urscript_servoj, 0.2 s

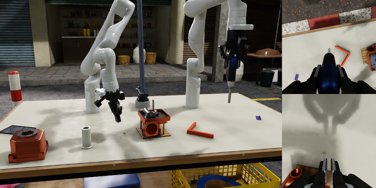R joints 48 37 52 120 -54 50 -32, 423 -198 87, -1 18 -98, -94 -32 -5, 8. L joints 26 35 50 55 -26 99 24, 590 300 370, 1 0 -100, -17 -98 -1, 32. Camera 1592 -265 513, -96 15 -25, 16 99 0
servoj([0.8317, 0.6439, 0.9051, 2.0914, -0.9469, 0.8792, -0.5504]) # right
rq_move(231) # right
servoj([0.4505, 0.6072, 0.8724, 0.9621, -0.4592, 1.7259, 0.4135]) # left
rq_move(160) # left

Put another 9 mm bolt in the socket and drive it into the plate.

servoj([0.9025, 0.6926, 0.9562, 2.0727, -0.9653, 0.8928, -0.7829]) # right
rq_move(228) # right
servoj([0.4498, 0.6064, 0.8722, 0.9595, -0.4597, 1.7286, 0.4126]) # left
rq_move(254) # left
